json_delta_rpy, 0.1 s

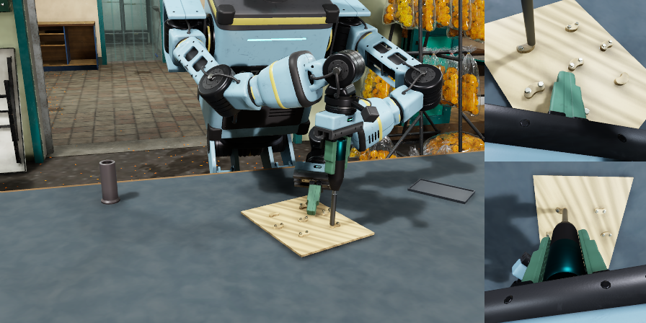R 594 0 154, -1 -1 -100, 50 -86 0, 35. L 519 -21 22, 72 -41 -56, -50 -87 0, 0. Base. Camera 1534 -445 513, -92 23 -32, 24 97 0

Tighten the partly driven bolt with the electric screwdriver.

{"right": {"grip": 0.23}}
